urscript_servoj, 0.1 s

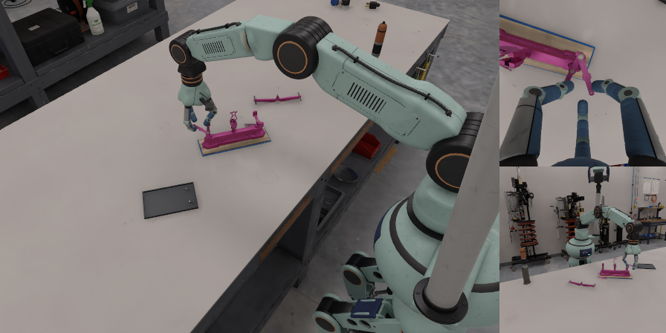R joints -3 59 45 0 66 -39, 663 35 86, 0 0 -100, 74 67 0, 32, tips 0 -24 147, 21 12 146, -20 12 146. Torso joints 253. Base. Camera -14 649 836, 42 -54 -73, -79 -61 -1
servoj([-0.0488, 1.0350, 0.7871, -0.0041, 1.1593, -0.6825])
rq_move(198)
set_thumb([0.000, -0.024, 0.147])
set_index([0.021, 0.012, 0.146])
set_middle([-0.020, 0.012, 0.146])
set_torso([0.253])
set_base([0.000, 0.000, 0.0000])

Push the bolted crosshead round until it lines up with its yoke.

servoj([-0.0468, 1.0349, 0.7873, -0.0045, 1.1596, -0.6845])
rq_move(224)
set_index([0.015, 0.007, 0.144])
set_middle([-0.021, 0.012, 0.146])
set_base([0.000, 0.000, 0.0001])
